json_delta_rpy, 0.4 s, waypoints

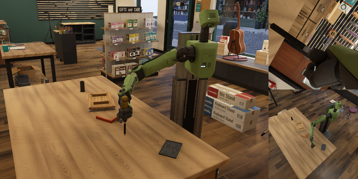R 556 -679 214, 68 -73 -7, 73 68 -6, 0, tips 35 64 102, 20 38 68, 5 36 68, -9 34 61. Base. Camera 1602 -786 750, -92 17 -34, 18 98 1

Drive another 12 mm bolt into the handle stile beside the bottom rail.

{"arm": {"position": {"x": -9.6, "y": -19.6, "z": -5.6}, "rotation": {"roll": -0.2, "pitch": 0.8, "yaw": -1.1}, "thumb": {"thumb_x": -0.6, "thumb_y": 1.3, "thumb_z": -0.8}, "index": {"index_x": 0.7, "index_y": 8.9, "index_z": -10.2}, "middle": {"middle_x": -0.4, "middle_y": 8.1, "middle_z": -8.0}, "ring": {"ring_x": -0.6, "ring_y": 7.9, "ring_z": -7.3}}, "base": {"forward": 0.0, "left": 0.0, "turn_left": -2.5}}
